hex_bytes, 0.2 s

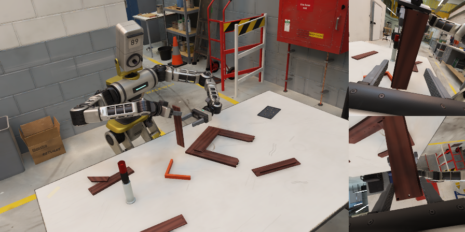R -71 693 1289, 63 50 60, -69 0 72, 57. L -7 788 1343, -78 0 -62, -62 0 78, 80. Base. Camera 982, -5 49 87, 99 11 0

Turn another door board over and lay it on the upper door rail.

83E80478D84081882492A7F97F088E7CC8027FD45D7C17FF6E7
